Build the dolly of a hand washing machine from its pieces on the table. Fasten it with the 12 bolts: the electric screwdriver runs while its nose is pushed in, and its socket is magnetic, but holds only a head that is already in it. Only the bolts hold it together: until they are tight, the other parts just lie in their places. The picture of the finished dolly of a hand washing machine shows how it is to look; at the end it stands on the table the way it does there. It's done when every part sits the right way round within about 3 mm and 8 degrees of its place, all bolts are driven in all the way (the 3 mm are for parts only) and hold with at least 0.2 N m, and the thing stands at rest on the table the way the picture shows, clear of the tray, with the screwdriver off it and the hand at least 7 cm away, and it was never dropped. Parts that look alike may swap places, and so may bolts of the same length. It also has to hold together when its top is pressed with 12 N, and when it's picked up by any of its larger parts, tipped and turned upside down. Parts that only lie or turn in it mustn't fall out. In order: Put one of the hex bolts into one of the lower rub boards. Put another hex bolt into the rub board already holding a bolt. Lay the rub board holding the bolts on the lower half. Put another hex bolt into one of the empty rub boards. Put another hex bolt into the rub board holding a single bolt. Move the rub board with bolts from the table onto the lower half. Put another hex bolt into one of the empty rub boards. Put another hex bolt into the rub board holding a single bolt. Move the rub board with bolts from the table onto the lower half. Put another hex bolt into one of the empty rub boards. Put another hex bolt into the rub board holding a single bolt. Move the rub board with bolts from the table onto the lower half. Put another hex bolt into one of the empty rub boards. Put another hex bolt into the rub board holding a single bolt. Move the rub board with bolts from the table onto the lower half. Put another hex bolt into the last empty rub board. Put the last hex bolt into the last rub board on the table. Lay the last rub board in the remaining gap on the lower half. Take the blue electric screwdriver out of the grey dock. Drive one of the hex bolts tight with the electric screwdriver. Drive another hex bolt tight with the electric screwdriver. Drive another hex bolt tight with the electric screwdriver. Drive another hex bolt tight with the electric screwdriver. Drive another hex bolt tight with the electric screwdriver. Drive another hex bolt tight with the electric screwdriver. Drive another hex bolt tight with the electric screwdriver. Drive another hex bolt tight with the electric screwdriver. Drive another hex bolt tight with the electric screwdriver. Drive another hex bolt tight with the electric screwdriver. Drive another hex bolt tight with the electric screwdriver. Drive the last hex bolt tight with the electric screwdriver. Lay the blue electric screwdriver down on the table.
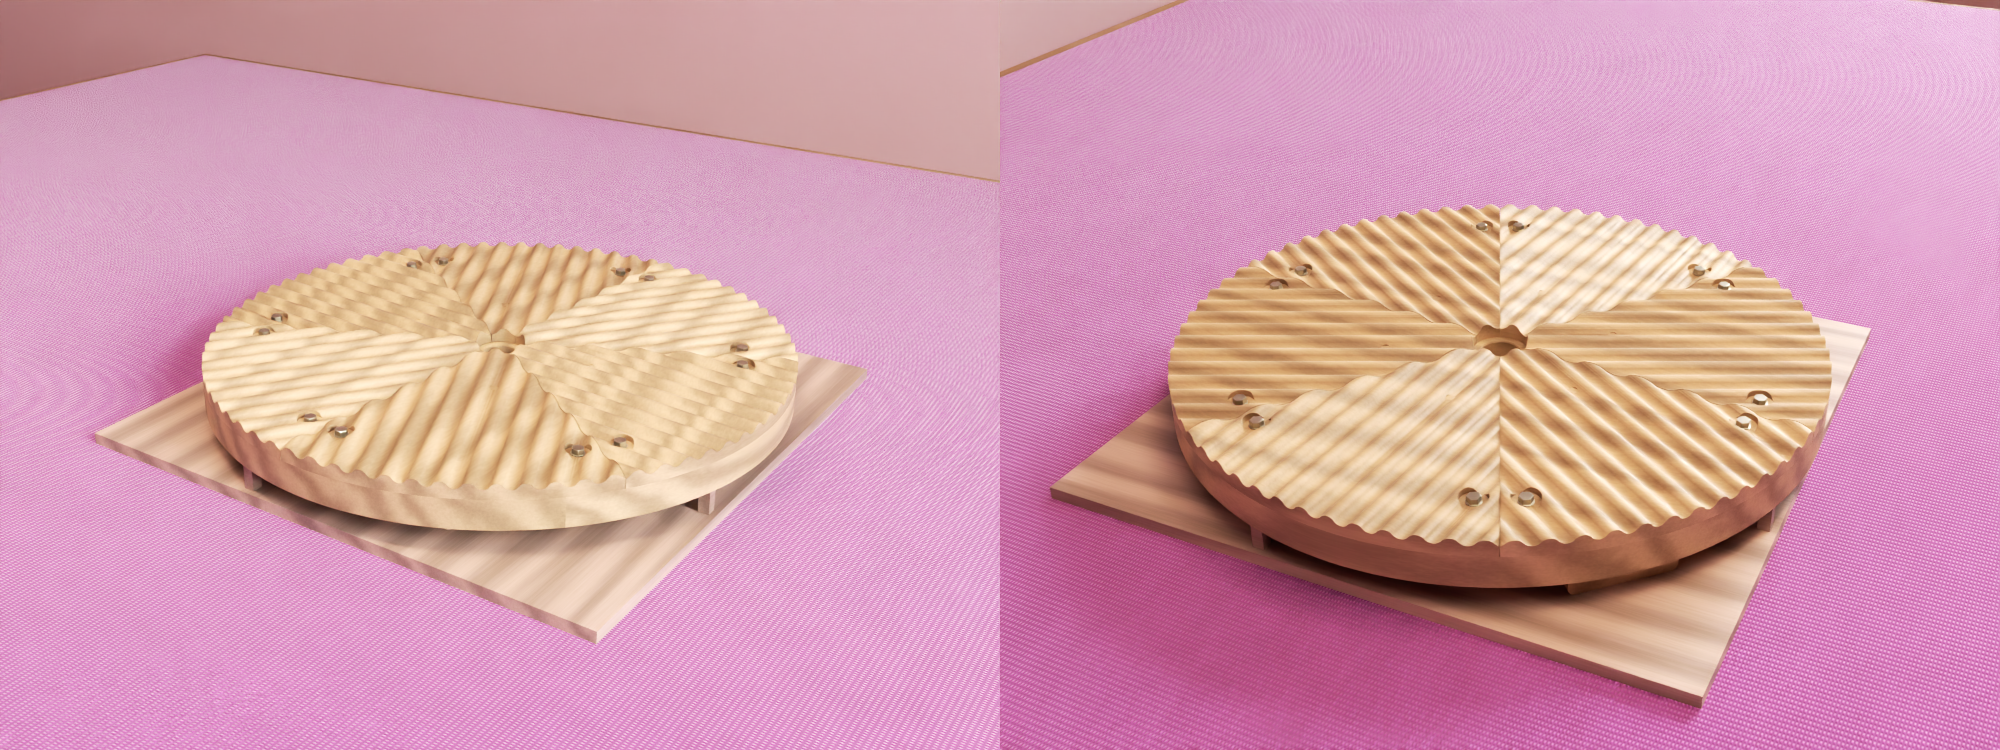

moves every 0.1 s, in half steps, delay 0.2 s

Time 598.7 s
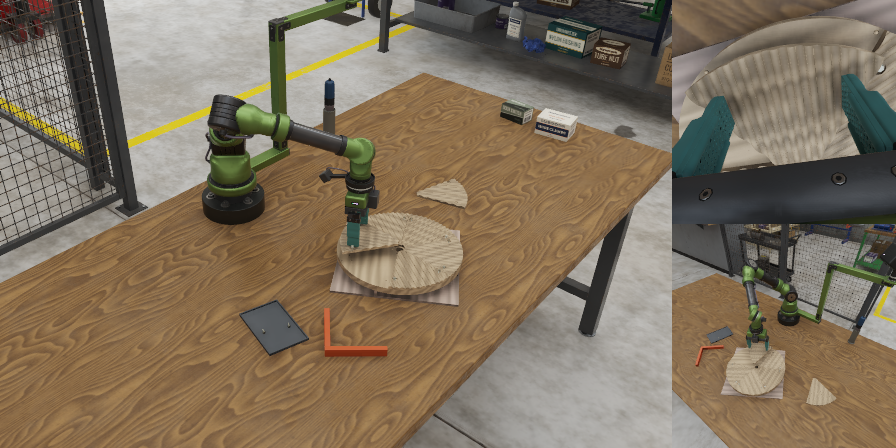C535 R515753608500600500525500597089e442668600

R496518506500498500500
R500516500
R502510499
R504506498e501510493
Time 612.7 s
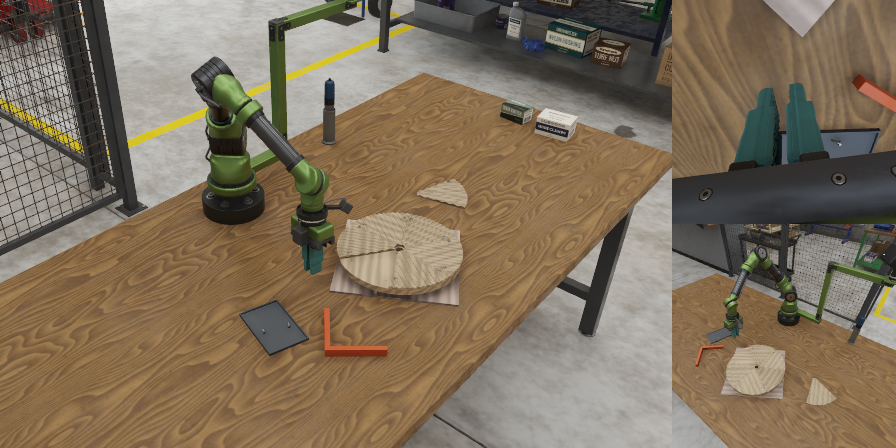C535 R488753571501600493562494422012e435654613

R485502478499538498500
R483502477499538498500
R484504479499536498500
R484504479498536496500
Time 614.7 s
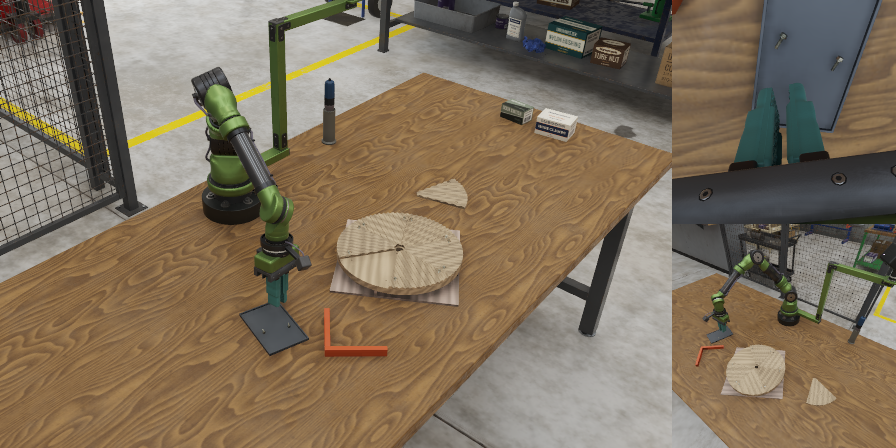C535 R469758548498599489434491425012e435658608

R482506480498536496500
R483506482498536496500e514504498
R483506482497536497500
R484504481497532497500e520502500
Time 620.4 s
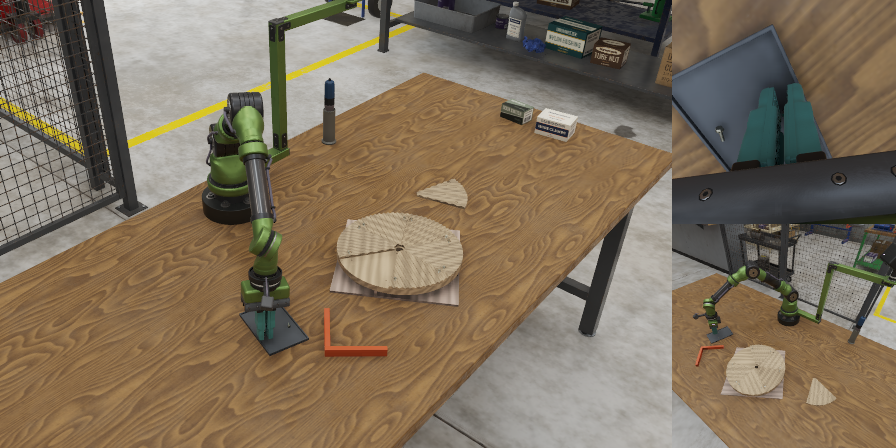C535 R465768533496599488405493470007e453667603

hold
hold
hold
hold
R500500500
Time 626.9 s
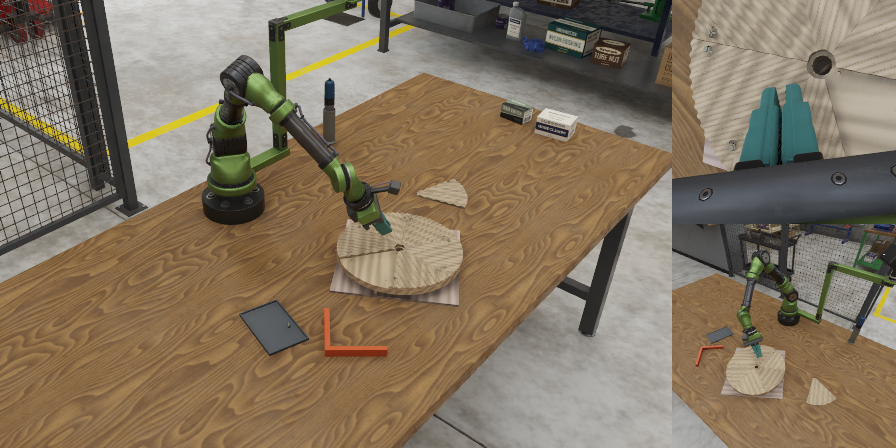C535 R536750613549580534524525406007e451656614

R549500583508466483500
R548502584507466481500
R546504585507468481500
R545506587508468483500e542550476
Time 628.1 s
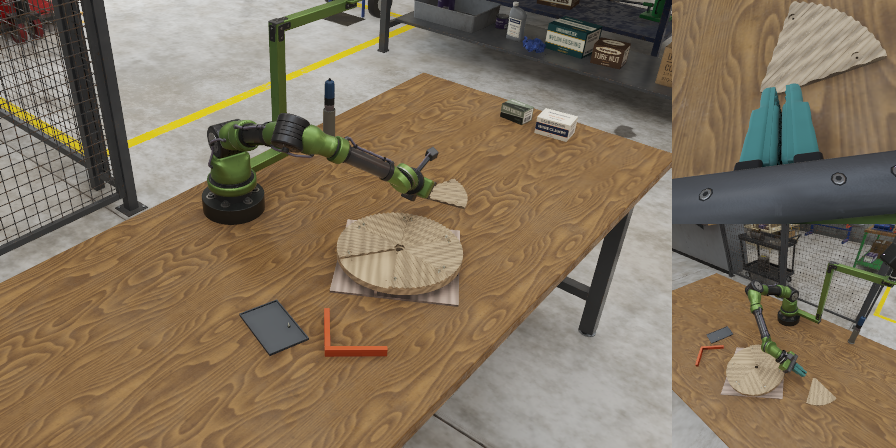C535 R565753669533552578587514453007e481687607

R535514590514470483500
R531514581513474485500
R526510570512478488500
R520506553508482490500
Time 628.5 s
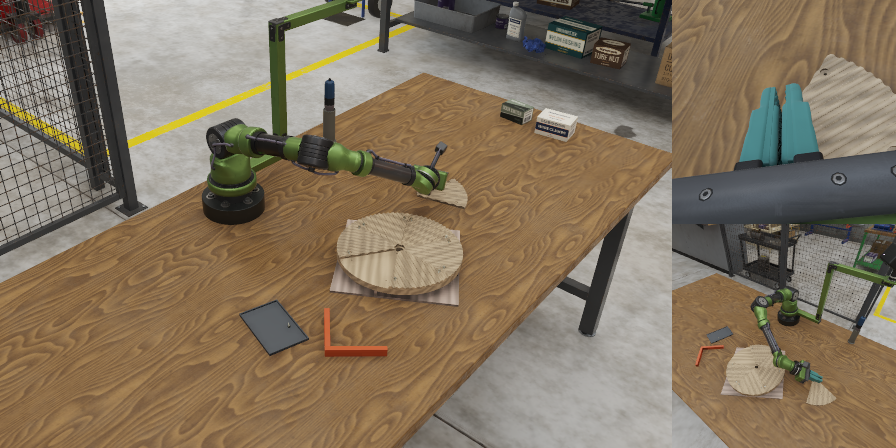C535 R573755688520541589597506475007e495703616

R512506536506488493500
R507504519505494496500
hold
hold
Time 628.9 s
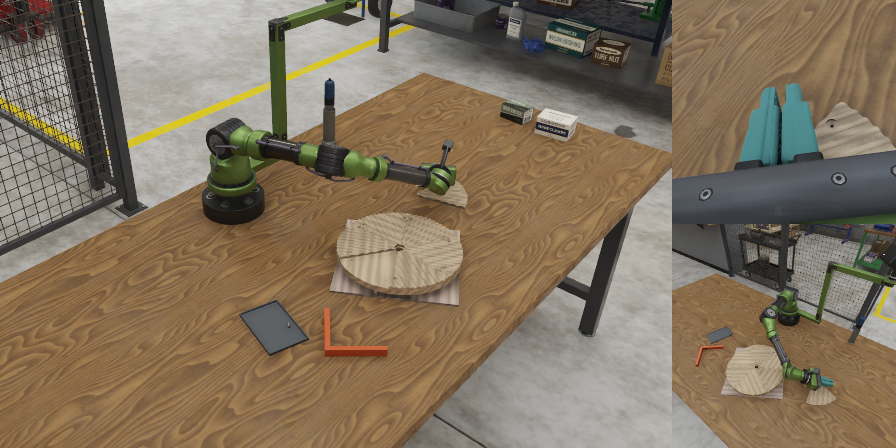C535 R576757698512535593599501487007e501710623

hold
hold
hold
hold
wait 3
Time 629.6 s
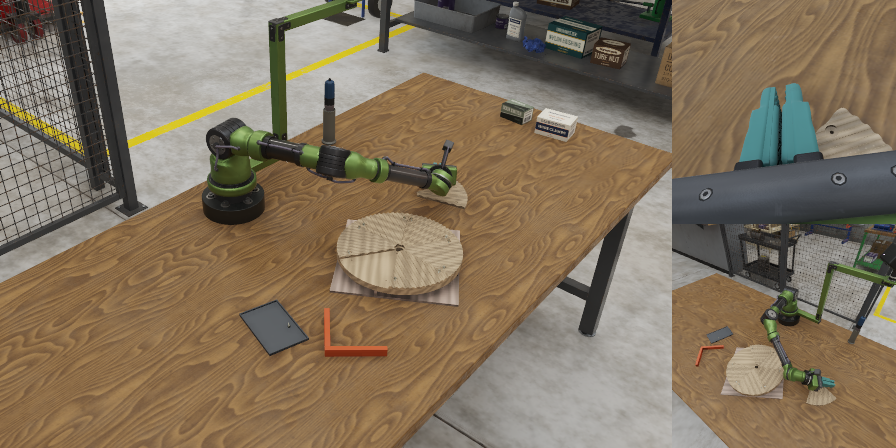C535 R577757699512534593599500487007e501710623

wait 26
R509502500
R523508498
R531514496
R537516494
R531516496
R522514499
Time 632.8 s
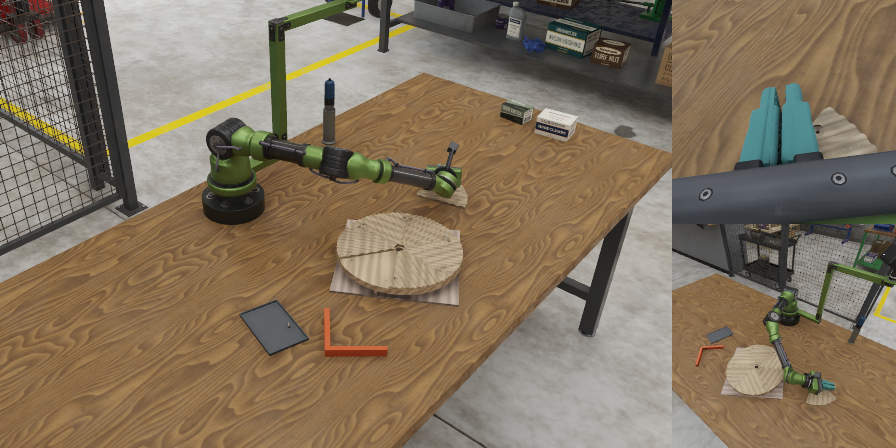C535 R582759698512534593599500487007e504715630

R511512499
R504510498
R502508499
R502506499
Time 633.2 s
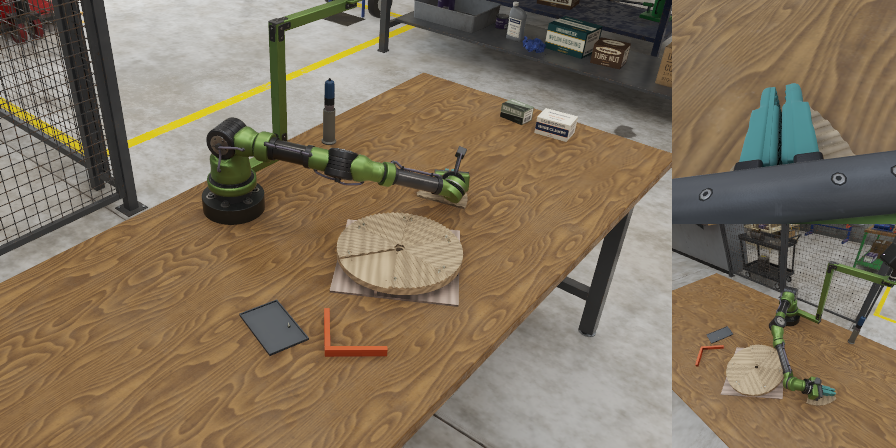C535 R586762697512534593599500487007e506719634

R500504500
R500504500
R500506500
hold
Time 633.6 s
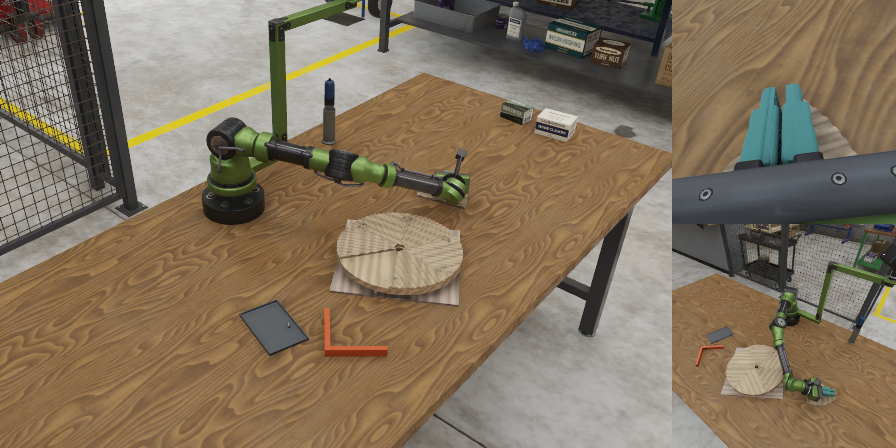C535 R586763697512534593599500487007e506719635

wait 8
R500502500
hold
hold
R496504500
R485504496
R475504494498500501500
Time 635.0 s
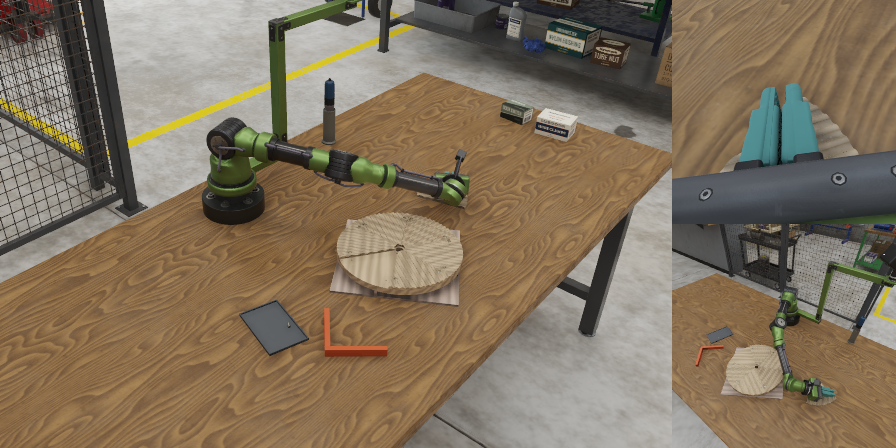C535 R586763697512534593599500487007e506719634

R472504493
R471504494
R471504494
R471504494
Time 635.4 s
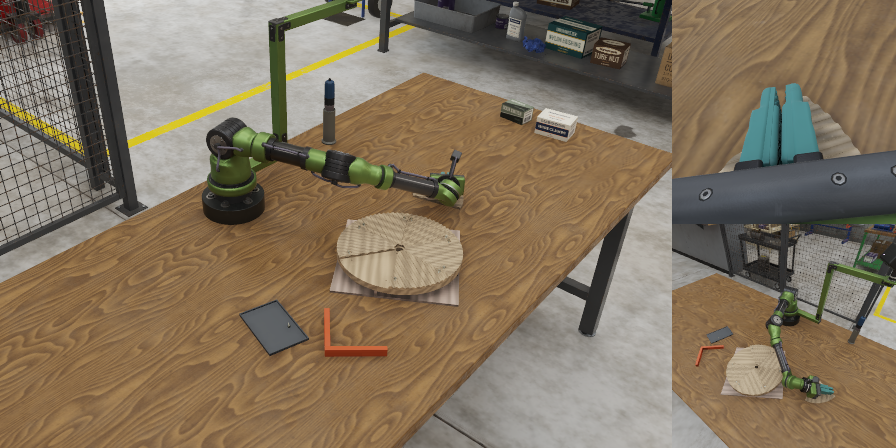C535 R581764696513534593599500487007e503716627

R471502494
R471502494
R472502493
R480502494e488498479
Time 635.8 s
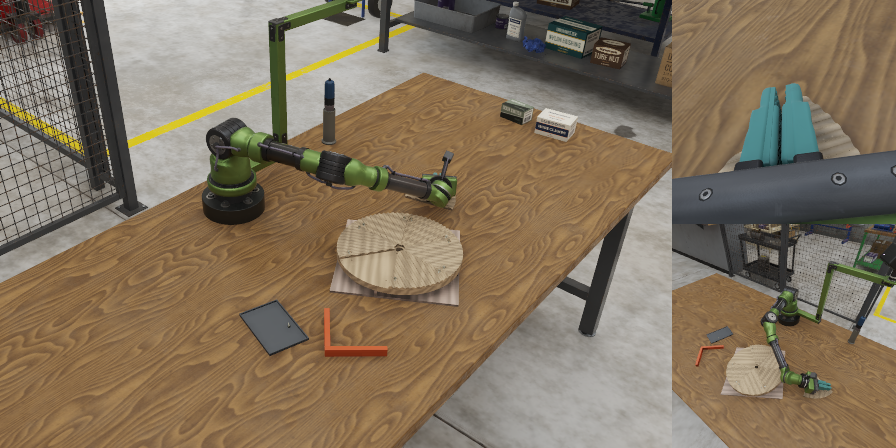C535 R576764695513534593599500487007e499713621

hold
R496502500
hold
hold
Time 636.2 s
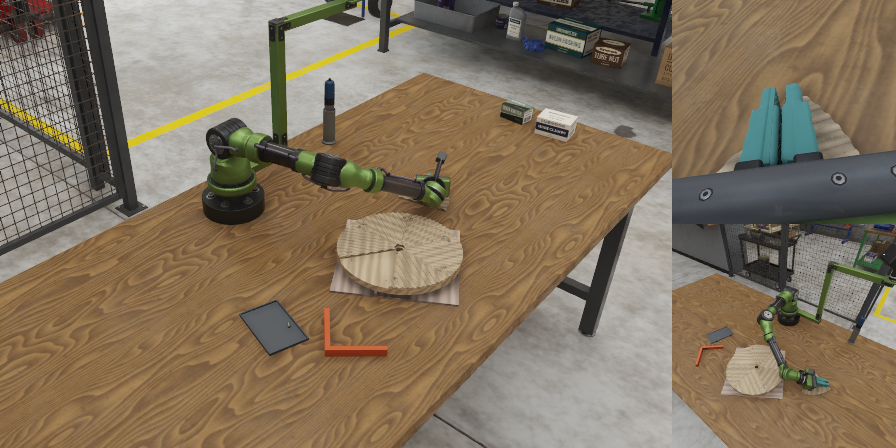C535 R572764694512534593599500487007e498713618

hold
hold
R498502501500498500507
hold
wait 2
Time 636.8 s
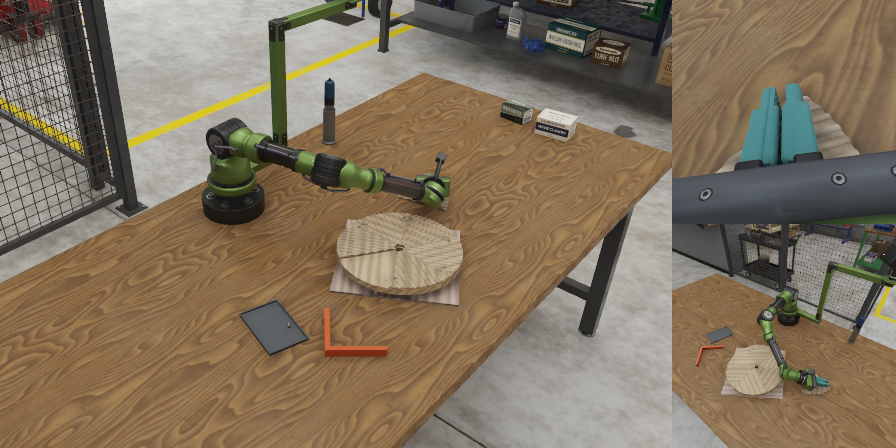C535 R572764694512534593599500487014e498713618

hold
hold
hold
hold
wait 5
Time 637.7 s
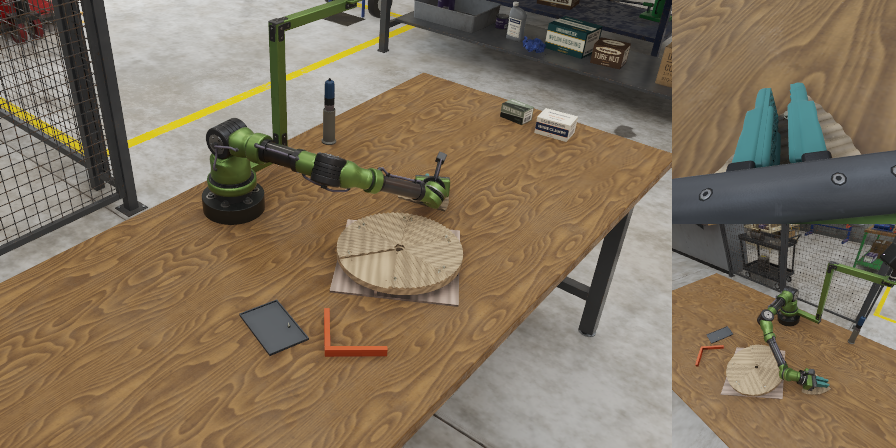C535 R572764694512534593599500487014e498713618

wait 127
R499490498498502501500
R498474496499504503503
R493468479497508508500
R485472454491516513500
R477480436489522518500
R473482427488526521495
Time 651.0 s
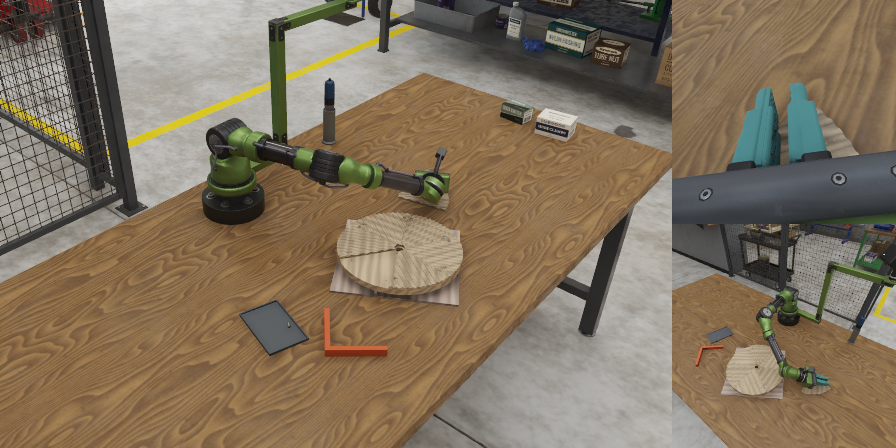C535 R571759691515537592598504483016e494705614

R473484422489528523500
R475484421489528523500
R473486422490526522505e450442481
R472486425490528522500
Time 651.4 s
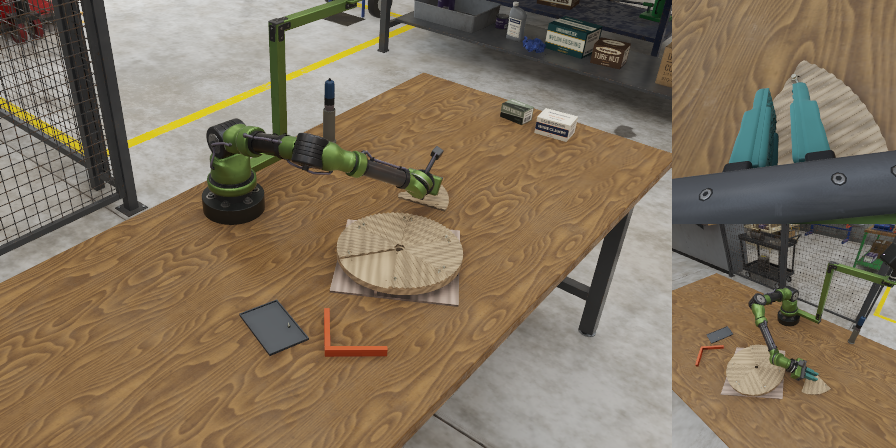C535 R565755675526548584591517463016e483690607

R472488425490528522500
R469488424490528522500
R467490425492528521500
R466492426492528521500e456452505
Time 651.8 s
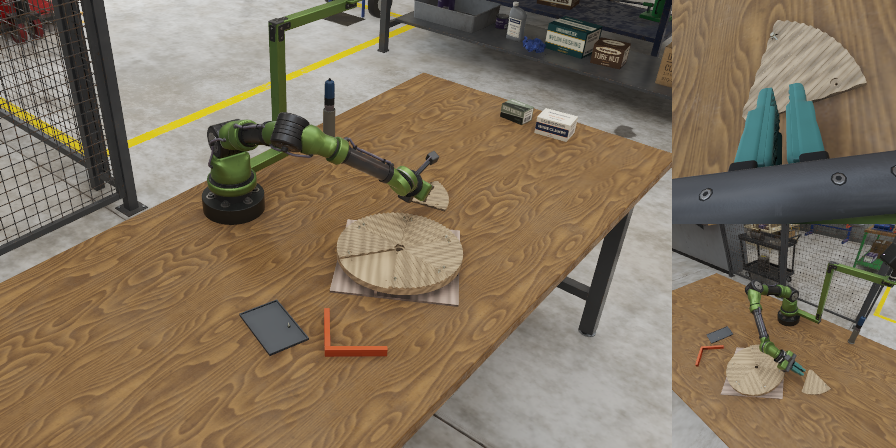C535 R559752659534558574578527443012e473677606

R464492426494530520500
R464494426494530520500
R463496429494530520500
R461498430495530522500
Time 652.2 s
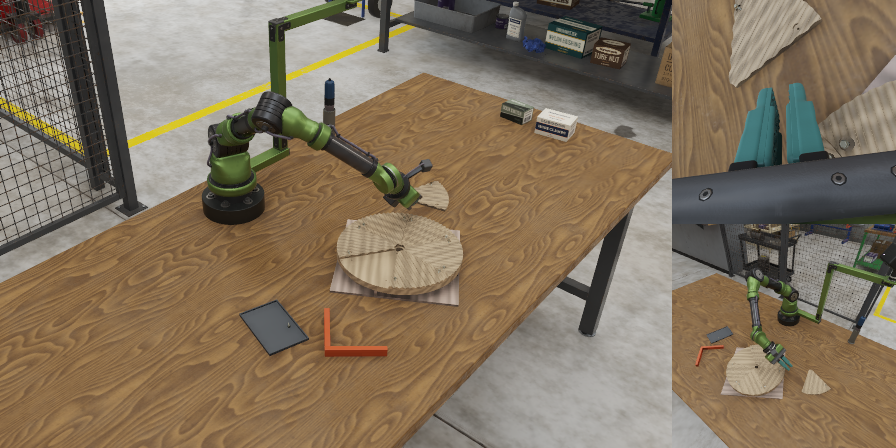C535 R551750643539567563558535426012e463667608

R460498428495530522500
R461498430496530520500
R459500431496530520500e476476515
R457502432496532520500
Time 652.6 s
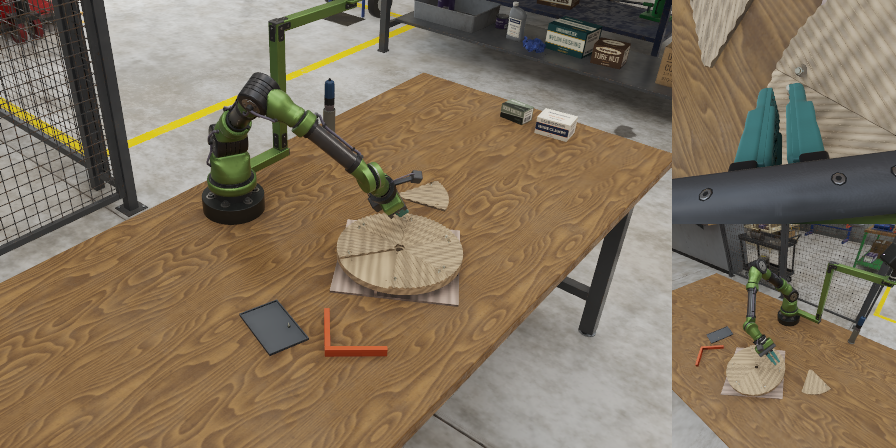C535 R543750627541576551534539414012e458659613

R457502432496532520500
R457502430498532519500
R457502430498532519500
R456502432498532519500
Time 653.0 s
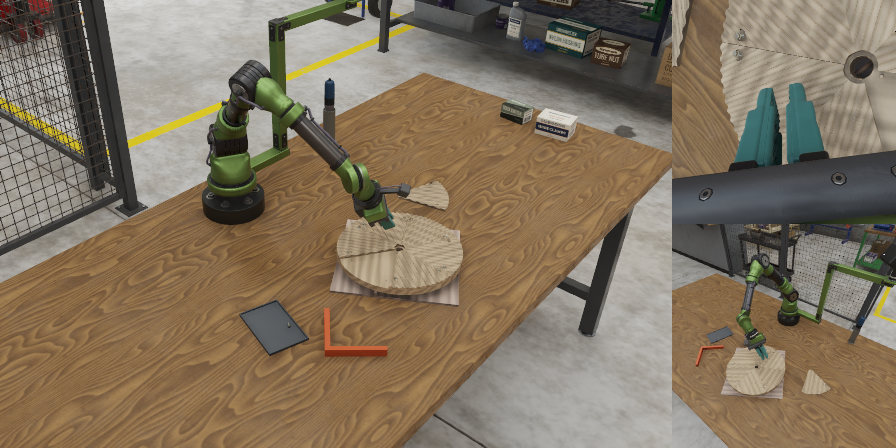C535 R533750612540583539507540409012e454655616

R456502434498532519500
R455504435498532519500
R454506438498532519500e494498501
R454506438497532517500
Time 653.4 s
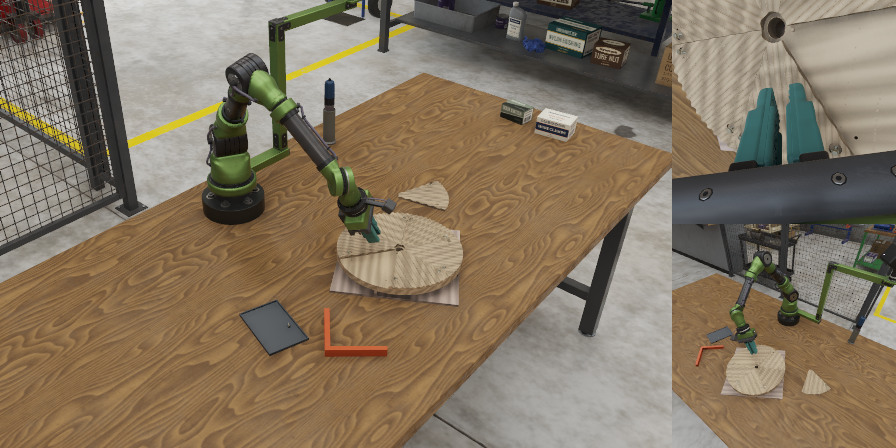C535 R524750598537589529479538410012e453653619

R453508436499532516500
R453508436499532518500
R452510439499532518500
R453508440499534516500
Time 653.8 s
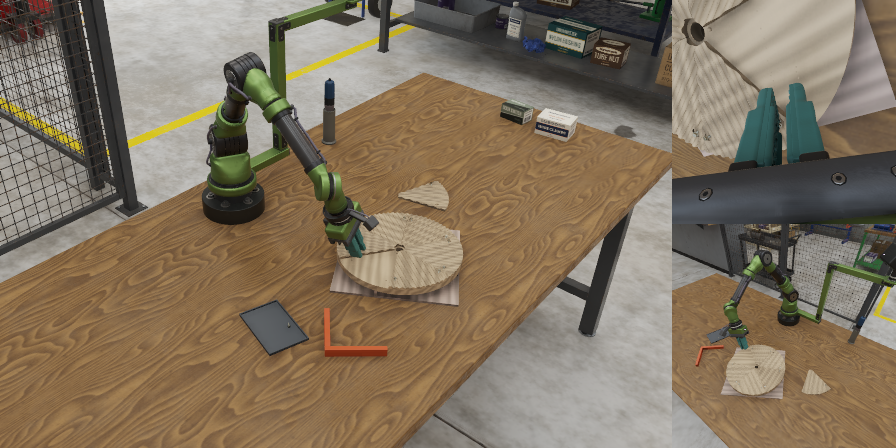C535 R513752584531593520453533418012e452653618

R451510441499534516500
R450510439497532517500
R449512442499532518500
R448512445499534516500
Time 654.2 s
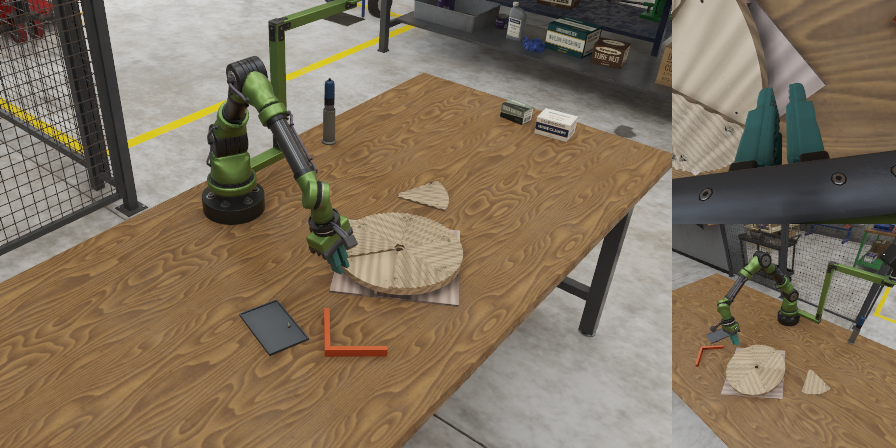C535 R504754573524596514433527430012e453654617

R448514445499534516500e502516481
R448514445499534516500
R446514446499534516500
R448514449499532516500
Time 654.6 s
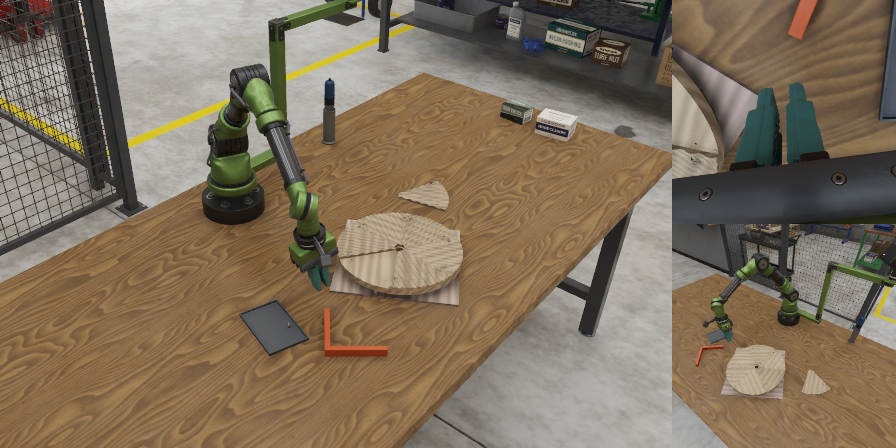C535 R492757559513599508414516452012e455658613

R453514451500530513500
R459512459499526512500
R468510469498520510500
R477508478499514507500e514516491
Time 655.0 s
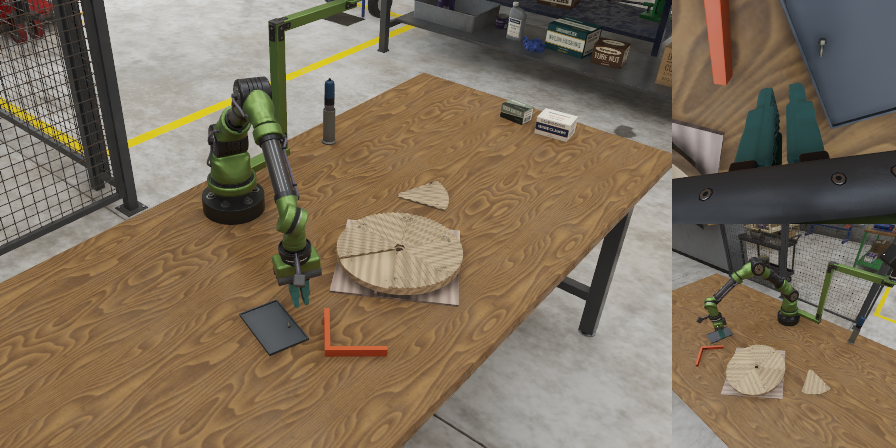C535 R481760548504600506404506474012e457663608

R487504486500510504500
hold
hold
hold
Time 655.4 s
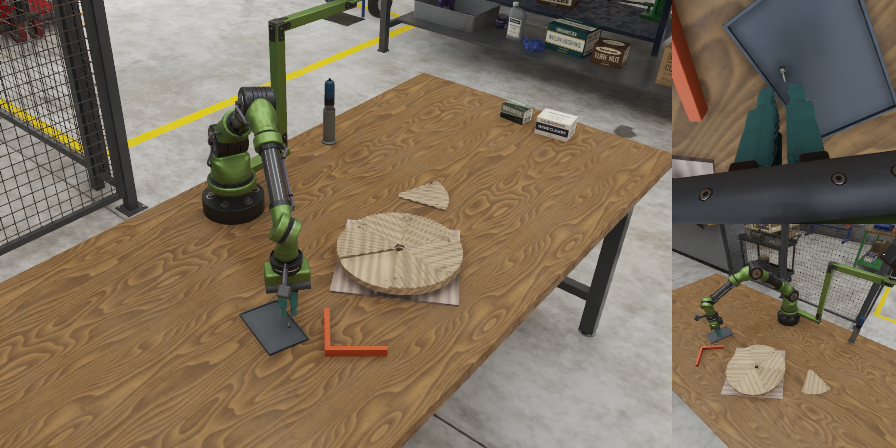C535 R477761544500600505401501483012e458666607

R500500500
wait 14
R499504494
R501512482
R503518474
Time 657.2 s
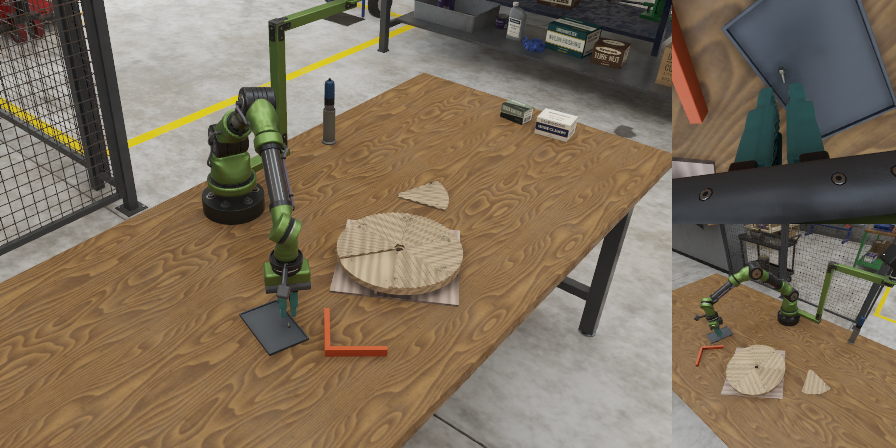C535 R477761544500600505401501483012e458666607

R504520472
R503520479
R501520488
R501516497
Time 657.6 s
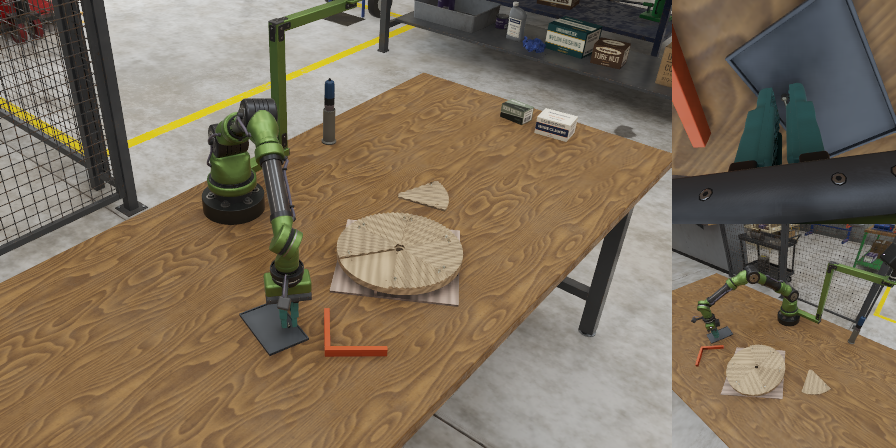C535 R477765538500600505401501483012e459672602

R500510500
R500506500
R500506500
hold
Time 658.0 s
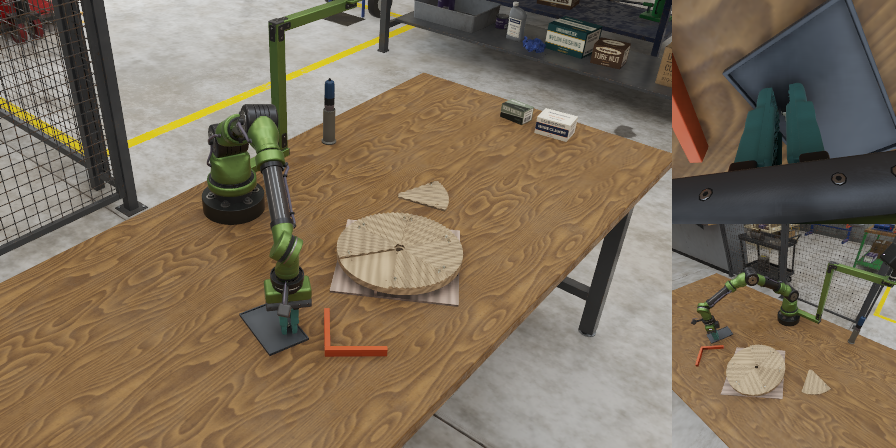C535 R477768538500600505401501483012e460673601

R500502500
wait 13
R502500499
R503500501500500500497
hold
hold
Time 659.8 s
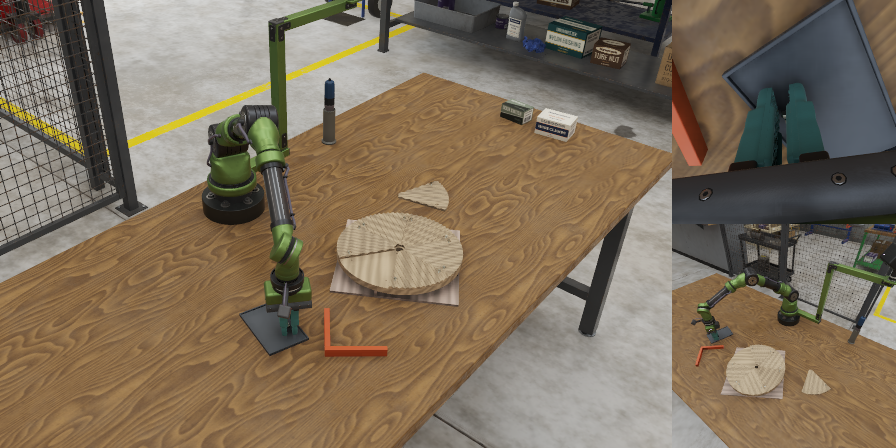C535 R477768538500600505401501483012e460674601

hold
R500500500500500500497
hold
hold
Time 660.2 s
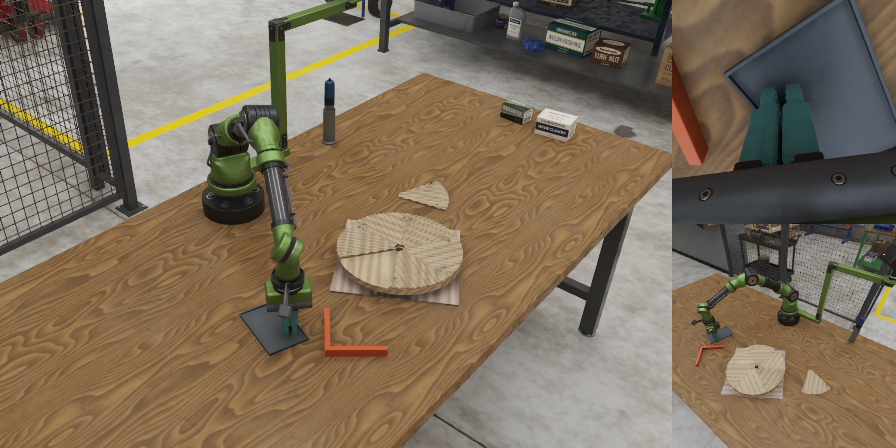C535 R477768538500600505401501483007e460673601

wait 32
R500496500
R500484500500496500500
R503472503498492501500
R508472507498482501500
R512478512497472503500
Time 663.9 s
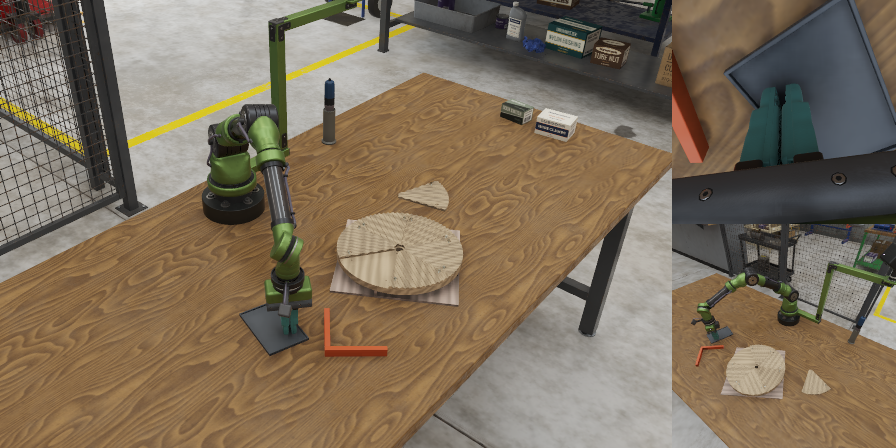C535 R477766538500600505402501481007e460672603

R516486517495466504500
R520492519495464504500
R523492520497462503500
R523494520498462505500
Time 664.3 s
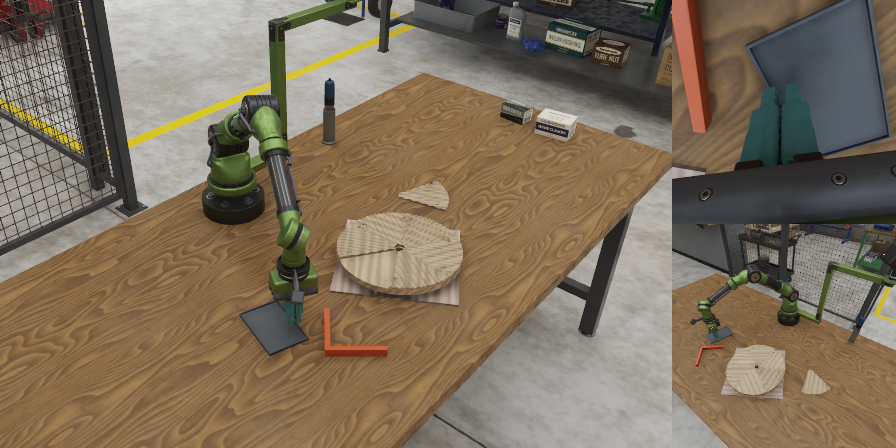C535 R480762541497600502408498461007e461668606

R523494522496462506500
R523494522495464504500
R523490522497464503500
R521490521498464505500
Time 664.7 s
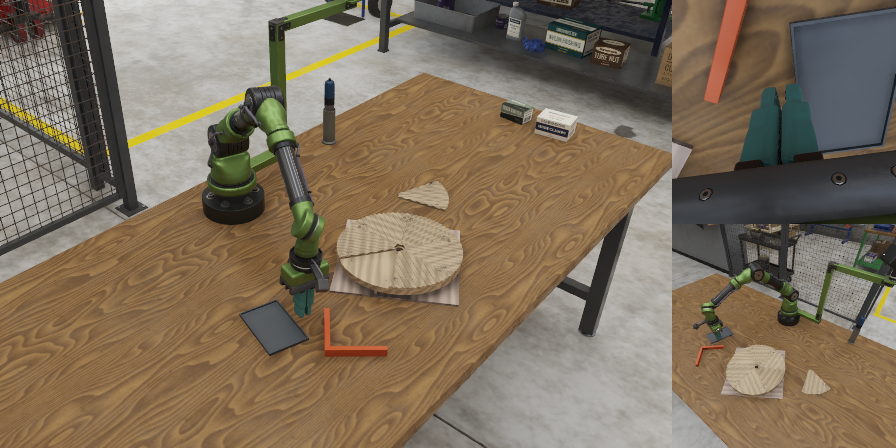C535 R485761546493600497423493437007e463665610

R521492521498462505500
R523492520496462506500
R523494522497464508500e502488514
R525492521497464508500
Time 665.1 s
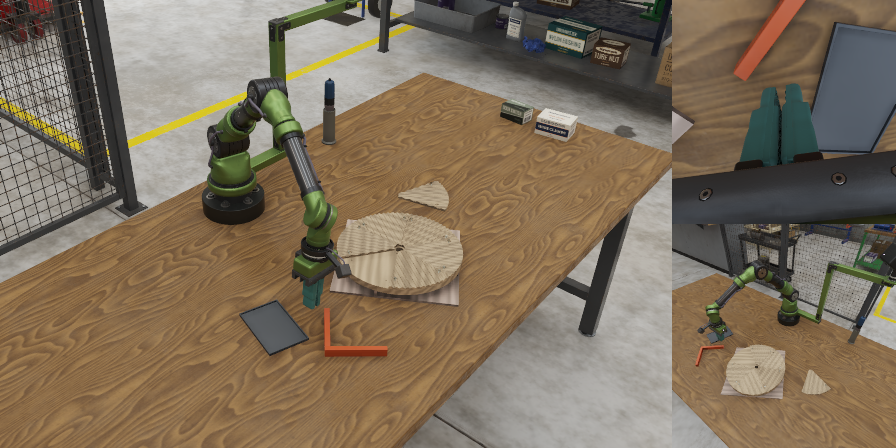C535 R490759550491599493443489418007e464662614

R523492520498464505500
R523492522498464505500
R521494521497464508500
R523494520497462508500
